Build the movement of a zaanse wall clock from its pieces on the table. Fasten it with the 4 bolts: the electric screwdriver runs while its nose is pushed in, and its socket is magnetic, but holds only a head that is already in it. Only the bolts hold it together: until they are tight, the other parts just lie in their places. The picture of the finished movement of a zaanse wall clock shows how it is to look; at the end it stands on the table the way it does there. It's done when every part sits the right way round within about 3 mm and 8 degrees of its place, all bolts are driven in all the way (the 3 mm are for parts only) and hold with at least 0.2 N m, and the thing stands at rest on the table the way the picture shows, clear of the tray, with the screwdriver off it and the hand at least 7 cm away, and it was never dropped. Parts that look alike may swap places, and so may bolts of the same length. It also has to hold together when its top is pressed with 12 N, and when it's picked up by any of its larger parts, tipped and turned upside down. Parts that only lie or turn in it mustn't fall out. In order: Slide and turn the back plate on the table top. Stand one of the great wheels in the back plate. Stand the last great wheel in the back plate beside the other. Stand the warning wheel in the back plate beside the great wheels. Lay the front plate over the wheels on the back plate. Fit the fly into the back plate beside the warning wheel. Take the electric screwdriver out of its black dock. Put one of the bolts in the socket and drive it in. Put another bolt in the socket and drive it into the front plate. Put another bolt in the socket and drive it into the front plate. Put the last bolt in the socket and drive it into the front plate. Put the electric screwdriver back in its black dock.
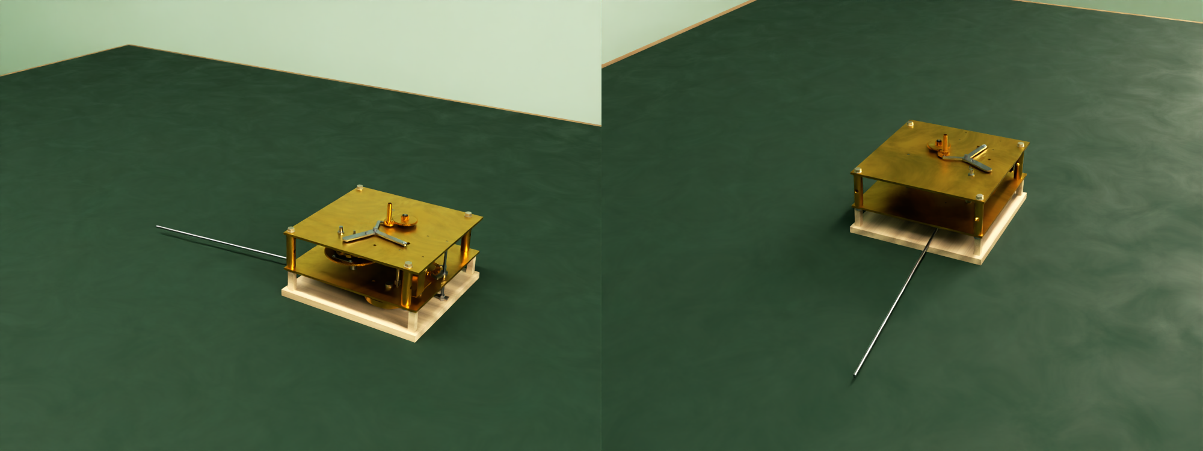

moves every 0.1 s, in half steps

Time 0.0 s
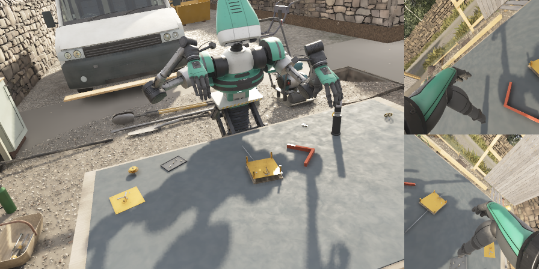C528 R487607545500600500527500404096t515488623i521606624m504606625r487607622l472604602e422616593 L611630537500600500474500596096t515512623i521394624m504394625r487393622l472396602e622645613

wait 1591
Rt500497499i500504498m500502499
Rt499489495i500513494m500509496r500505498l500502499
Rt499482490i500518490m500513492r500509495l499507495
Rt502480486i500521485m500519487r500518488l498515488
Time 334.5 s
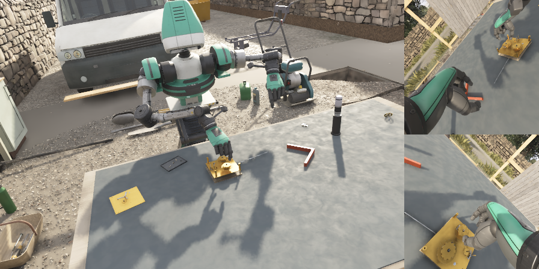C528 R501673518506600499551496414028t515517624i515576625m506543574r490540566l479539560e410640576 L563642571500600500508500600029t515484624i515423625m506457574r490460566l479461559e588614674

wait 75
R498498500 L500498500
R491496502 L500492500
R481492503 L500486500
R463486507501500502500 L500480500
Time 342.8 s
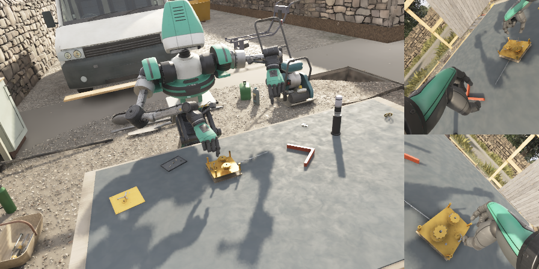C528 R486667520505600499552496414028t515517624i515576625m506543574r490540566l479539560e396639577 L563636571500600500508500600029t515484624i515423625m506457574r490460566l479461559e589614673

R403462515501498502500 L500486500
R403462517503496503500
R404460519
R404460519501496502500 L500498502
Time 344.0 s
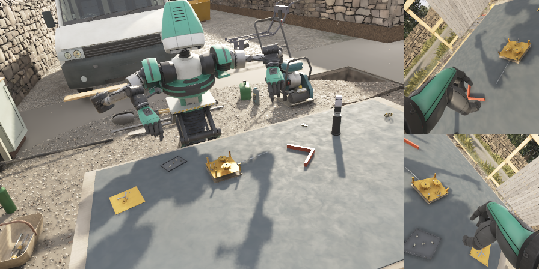C528 R428645530501600499557499418028t515517624i515576625m506543574r490540566l479539560e350622601 L563634571500600500508500600029t515484624i515423625m506457574r490460566l479461559e589614672

R445480513501498502500
R463486507
R476492504
R489496501
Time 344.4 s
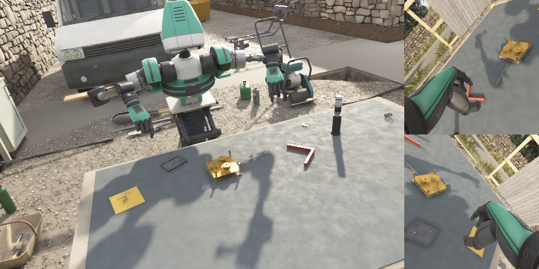C528 R419642532500600500558500418028t515517624i515576625m506543574r490540566l479539560e345617607 L563634571500600500508500600029t515484624i515423625m506457574r490460566l479461559e589614672

hold
hold
hold
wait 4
B500502500
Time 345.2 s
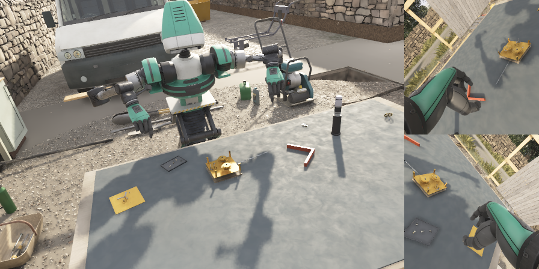C528 R419641532500600500558500418028t515517624i515576625m506543574r490540566l479539560e345617607 L563634571500600500508500600029t515484624i515423625m506457574r490460566l479461559e589614672

B500507500
B500514500
B500521500
B500528500
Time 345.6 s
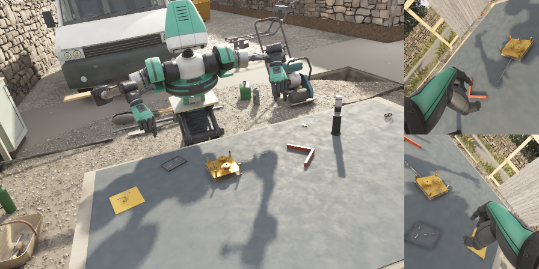C528 R424642533500600500558500418028t515517624i515576625m506543574r490540566l479539560e350617608 L569634573500600500508500600029t515484624i515423625m506457574r490460566l479461559e593614673

B500534500
B500540500
B500545500
B500551500
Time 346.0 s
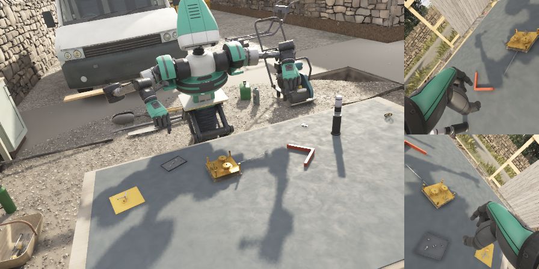C528 R441642538500600500558500418028t515517624i515576625m506543574r490540566l479539560e365617612 L585634577500600500508500600029t515484624i515423625m506457574r490460566l479461559e609614677

L504500501 B500555501
B500560501
B500563500
B500565500
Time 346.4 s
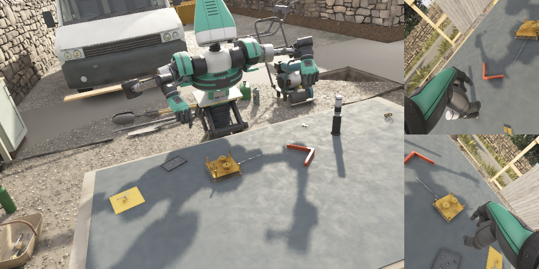C528 R465641544500600500558500418028t515517624i515576625m506543574r490540566l479539560e388617619 L610634584500600500508500600029t515484624i515423625m506457574r490460566l479461559e632614684

B500566500
B500568500
B500569500
B499569501
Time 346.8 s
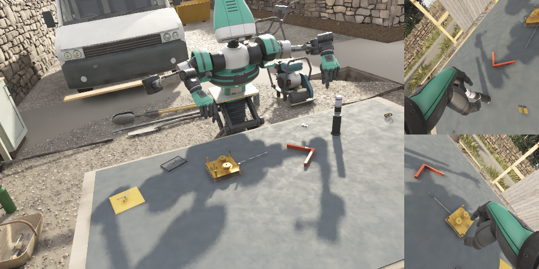C528 R492641552500600500558500418028t515517624i515576625m506543574r490540566l479539560e415617626 L637634591500600500508500600029t515484624i515423625m506457574r490460566l479461559e658614691

B499568501
B500566500
B500563500
B500560500
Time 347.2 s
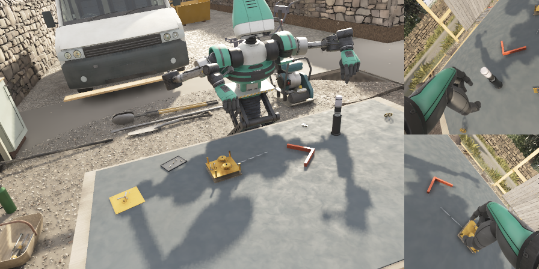C528 R518641559500600500558500418028t515517624i515576625m506543574r490540566l479539560e441617633 L663634599500600500508500600029t515484624i515423625m506457574r490460566l479461559e684614699

B500557500
B500552500
B500547500
B500542501
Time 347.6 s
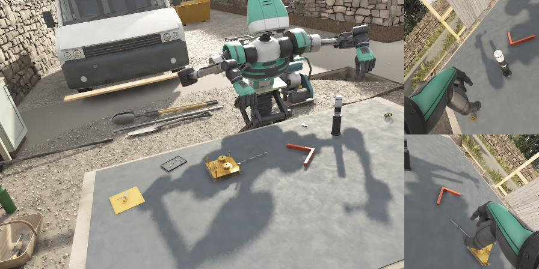C528 R538641565500600500558500418028t515517624i515576625m506543574r490540566l479539560e462617639 L683634605499600500508500600029t515484624i515423625m506457574r490460566l479461559e705614705

B500536500
B500529500
B500523500
B500517500
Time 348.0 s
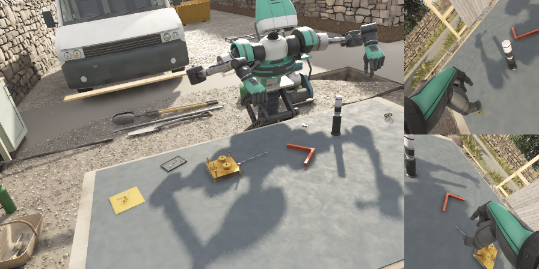C528 R549641568500600500558500418028t515517624i515576625m506543574r490540566l479539560e474617642 L694634608499600500508500600029t515484624i515423625m506457574r490460566l479461559e717614708

B500509500
hold
hold
hold
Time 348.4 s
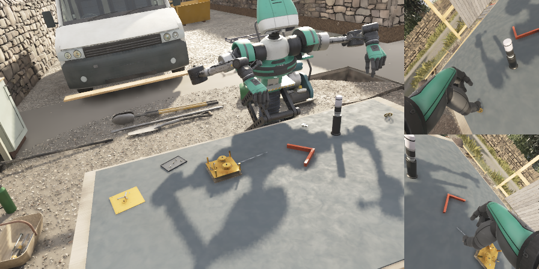C528 R550642568500600500558500418028t515517624i515576625m506543574r490540566l479539560e476617643 L695634608500600500508500600029t515484624i515423625m506457574r490460566l479461559e719614709

hold
hold
hold
hold
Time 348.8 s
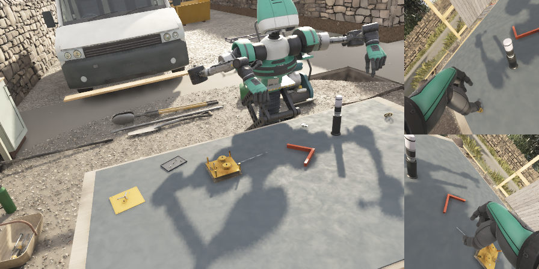C528 R550641568500600500558500418028t515517624i515576625m506543574r490540566l479539560e476617643 L695634608500600500508500600029t515484624i515423625m506457574r490460566l479461559e719614709

hold
hold
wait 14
Lt500499500i500501500
Lt500494500i500506500
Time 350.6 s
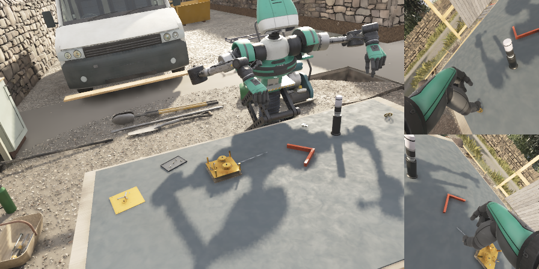C528 R550641568500600500558500418028t515517624i515576625m506543574r490540566l479539560e476617643 L695634608500600500508500600028t515483624i515424625m506457574r490460566l479461559e719614709

Lt500488500i500512500
Lt500488500i500512500
Lt500490500i500506500
Lt500497500i500505500
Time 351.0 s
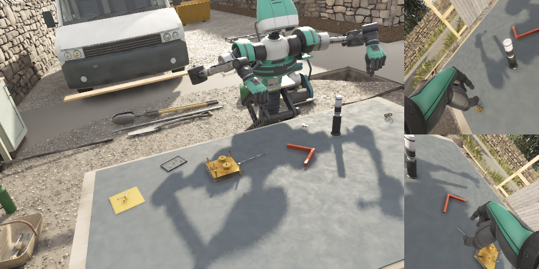C528 R550641568500600500558500418028t515517624i515576625m506543574r490540566l479539560e476617643 L695634608500600500508500600009t515470624i515435626m506457574r490460566l479461559e719614709

Li500502500
Lt501490497i502513496m500500499r500500499l500500499
Lt502477492i504524491m500500497r500500497l500500497
Lt503474489i505525488m500500497l501500497
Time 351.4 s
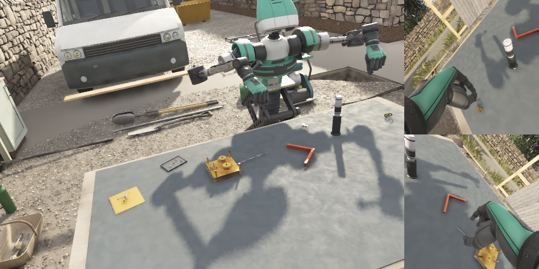C528 R550641568500600500558500418028t515517624i515576625m506543574r490540566l479539560e476617643 L695634608500600500508500600000t516459622i517450622m506457572r490460564l479461558e719614709

Lt502484493i503514493m500500497r500500497
Lt499509503i498489504m500500502r500500502l500500502
Lt499509503r500500502l500500502
hold
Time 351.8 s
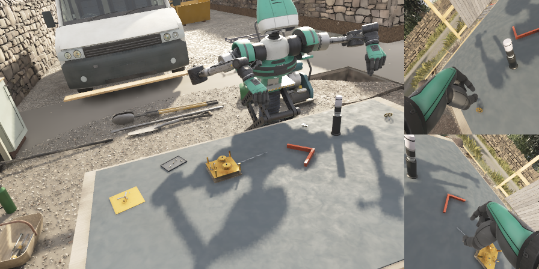C528 R550641568500600500558500418028t515517624i515576625m506543574r490540566l479539560e476617643 L695634608500600500508500600002t515466624i516441625m507457573r490460565l479461558e719614709

Lm500500502r500500502l500500501
Lr500500501
L500500500l500500501
L505506497502500500500
L508514494506502500500
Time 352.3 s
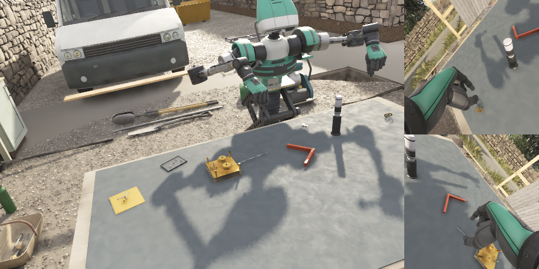C528 R550641568500600500558500418028t515517624i515576625m506543574r490540566l479539560e476617643 L695635608500600501508499600005t515468624i515439626m507457574r490460566l479461560e719614708

L515524491509502498500
L519532488511502499500
L527542484515502498500
L529550483519504499500
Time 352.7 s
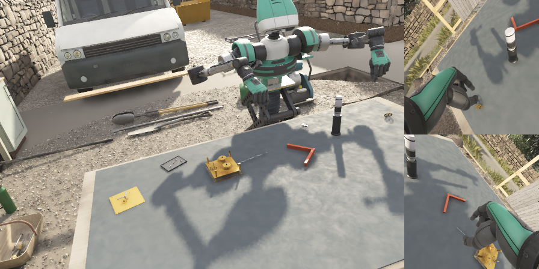C528 R550641568500600500558500418028t515517624i515576625m506543574r490540566l479539560e476617643 L700642605501599510510490599005t515468624i515439626m507457574r490460566l479461560e719616704

L532556481519504497500
L536560478521504497500
L541568475524504496500
L544576472526506496500
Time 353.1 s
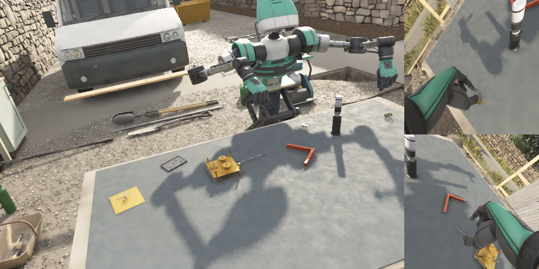C528 R550641568500600500558500418028t515517624i515576625m506543574r490540566l479539560e476617643 L708655601503596526513474596005t515468624i515439626m507457574r490460566l479461560e717621694

L547580471528506497500
L547580471528506497500
L548580473526506494500
L545580478524506494500
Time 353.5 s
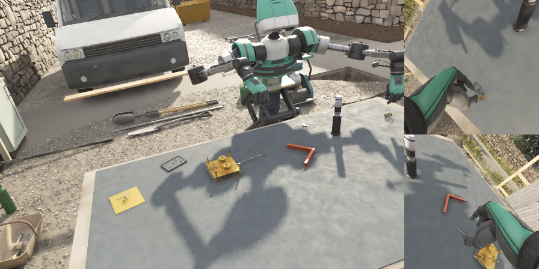C528 R550641568500600500558500418028t515517624i515576625m506543574r490540566l479539560e476617643 L718671596506589544516455588005t515468624i515439626m507457574r490460566l479461560e712626680

L538572487520504495500
L528562495515502498500
L520548503509502498500
L510536509
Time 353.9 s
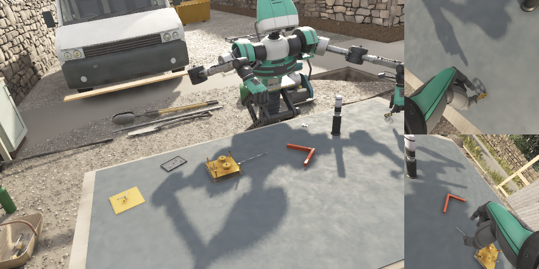C528 R550641568500600500558500418028t515517624i515576625m506543574r490540566l479539560e476617643 L723683596508584553517446583005t515468624i515439626m507457575r490460566l479461560e706628671

L506522510
L502512509
L501504504
hold
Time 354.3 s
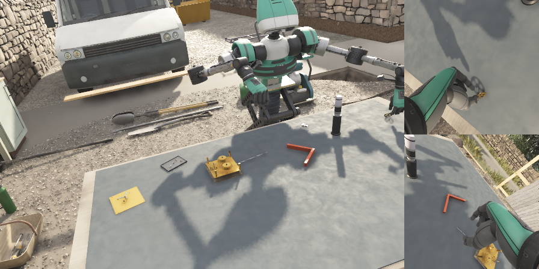C528 R550641568500600500558500418028t515517624i515576625m506543574r490540566l479539560e476617643 L723686597508585553517447583005t515468624i515439626m507457575r490460566l479461560e707630672

L500500500
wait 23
L501504504
L500508506e505496505
L501514511502500499500
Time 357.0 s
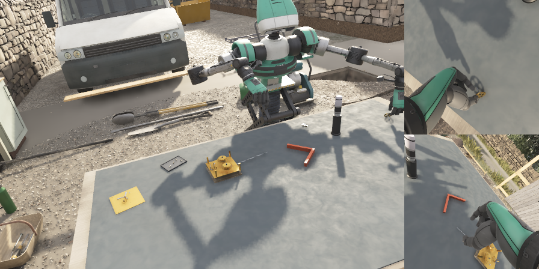C528 R550641568500600500558500418028t515517624i515576625m506543574r490540566l479539560e476617643 L723687598508584553517447583005t515468624i515439626m507457575r490460566l479461560e707630673

L501514511
L503516513
L501514511
L502510509
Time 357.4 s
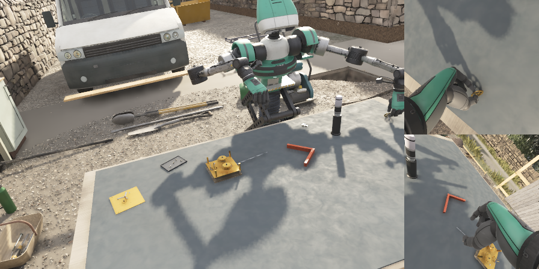C528 R550641568500600500558500418028t515517624i515576625m506543574r490540566l479539560e476617643 L724690601509584554517446582005t515468624i515439626m507457575r490460566l479461560e708630675

L501506504
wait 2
Lt500497500i500502500
Lt501496499i501505499m500500499l500500499
Lt500493498i501508498m500500497r500500497l500500498
